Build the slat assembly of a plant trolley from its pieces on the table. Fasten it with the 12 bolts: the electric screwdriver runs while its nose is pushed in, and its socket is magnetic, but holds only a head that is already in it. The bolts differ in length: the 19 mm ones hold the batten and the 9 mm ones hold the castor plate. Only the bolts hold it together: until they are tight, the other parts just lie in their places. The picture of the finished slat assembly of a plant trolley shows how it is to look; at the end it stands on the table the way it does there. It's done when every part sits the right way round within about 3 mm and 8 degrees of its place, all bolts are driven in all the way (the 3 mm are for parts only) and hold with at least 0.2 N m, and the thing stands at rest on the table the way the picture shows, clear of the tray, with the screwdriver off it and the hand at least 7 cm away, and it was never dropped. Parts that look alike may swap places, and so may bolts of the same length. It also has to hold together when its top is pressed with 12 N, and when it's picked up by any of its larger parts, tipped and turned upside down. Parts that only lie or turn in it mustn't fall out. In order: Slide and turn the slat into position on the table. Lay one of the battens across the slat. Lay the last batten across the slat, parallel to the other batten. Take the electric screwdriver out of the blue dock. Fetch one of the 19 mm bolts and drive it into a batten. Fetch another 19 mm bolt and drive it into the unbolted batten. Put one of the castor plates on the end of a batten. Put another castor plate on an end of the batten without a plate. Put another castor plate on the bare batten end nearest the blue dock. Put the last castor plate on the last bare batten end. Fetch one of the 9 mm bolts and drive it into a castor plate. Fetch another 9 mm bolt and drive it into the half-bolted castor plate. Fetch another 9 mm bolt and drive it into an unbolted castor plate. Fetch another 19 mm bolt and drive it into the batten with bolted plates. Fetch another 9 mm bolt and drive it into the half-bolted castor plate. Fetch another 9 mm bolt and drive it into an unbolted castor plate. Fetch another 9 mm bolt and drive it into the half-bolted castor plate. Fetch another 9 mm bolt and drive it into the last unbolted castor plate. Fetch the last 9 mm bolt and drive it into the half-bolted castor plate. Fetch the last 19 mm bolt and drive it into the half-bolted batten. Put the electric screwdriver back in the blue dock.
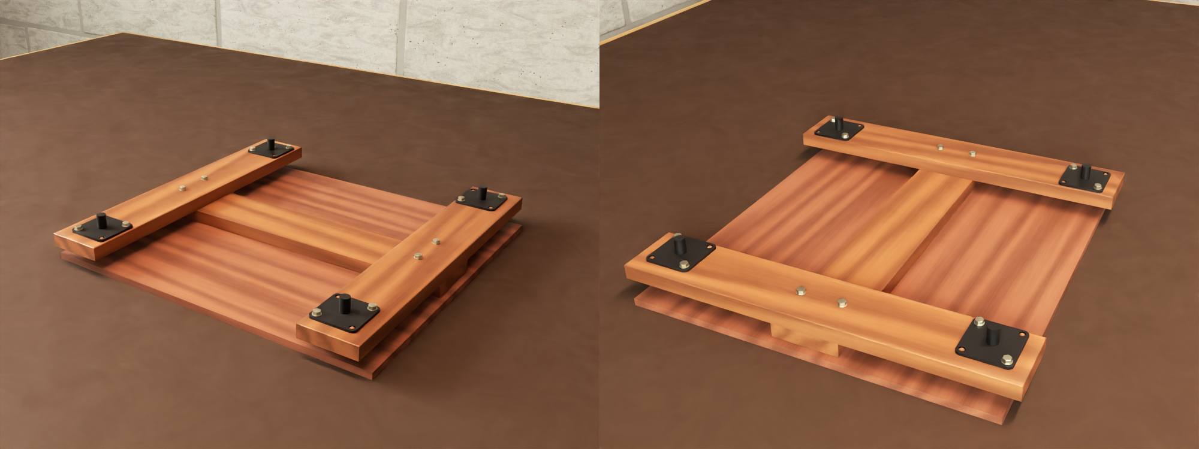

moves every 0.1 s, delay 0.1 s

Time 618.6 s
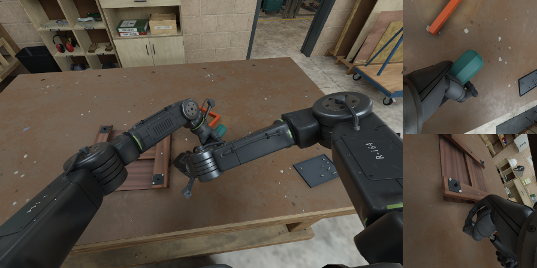C549 R488639327511599511424501565000t517534590i517544591m505538553r492536547l482535543e571566314 L524633347577531444504411456000t514461597i519481592m506466563r492468562l481469560e446586299

Rt500511493
Ri501490493
Li503516482
hold
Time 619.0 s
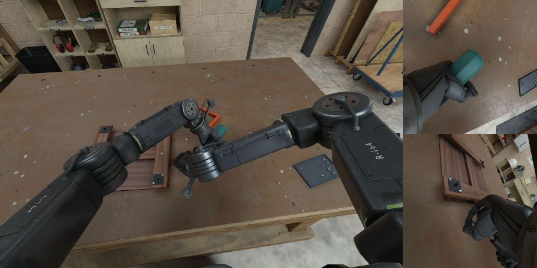C549 R488640327511599511424501565000t517534591i517544591m505538553r492536547l482535543e571567314 L524633347577531444504411455000t514461597i518480593m506466563r492468562l481469560e446586299

Li503516483
Li503515485
hold
hold
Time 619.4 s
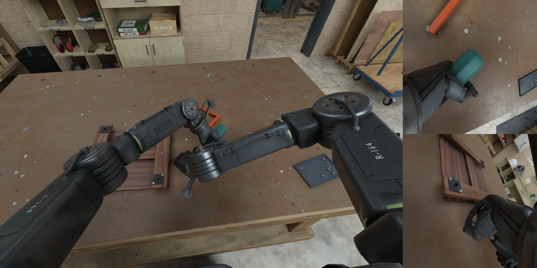C549 R488640327511599511424501565000t516534590i516544591m505538553r492536547l482535543e571567314 L524633347577531444504411455000t514461597i519481592m506466563r492468562l481469560e446586299

Li503517482
hold
hold
hold
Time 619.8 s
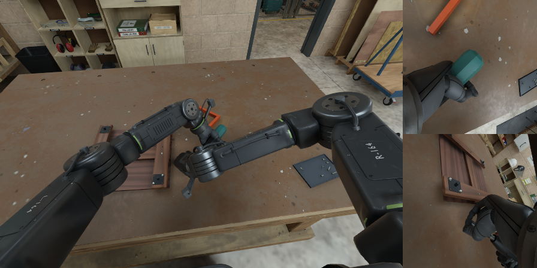C549 R488640327511599511424501565000t516534590i516544591m505538553r492536547l482535543e571567314 L524633347577531444504411455000t514461597i518480593m506466563r492468562l481469560e446586299

R500499500
R498500497t500509494i501491494
R496500496496501503500t500504498i500496498 Li503516483
R496501495491501507500t500499500i500501500e507500497
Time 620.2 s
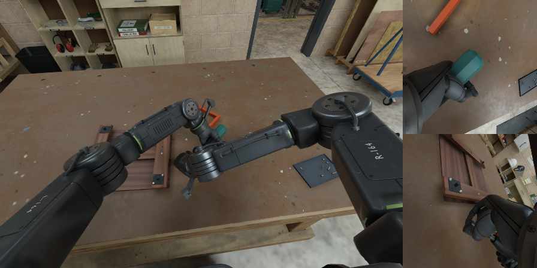C549 R488640326511599511424501565000t516534590i517544591m505538553r492536547l482535543e571567314 L524633347577531444504411455000t514461597i518481592m506466563r492468562l481469560e446586299

R496500495490500509500
R497498494491500508500t500498500i500502500
R498491495494500506500t500497500i500503500
R501482497497501503500t500495500i499505500
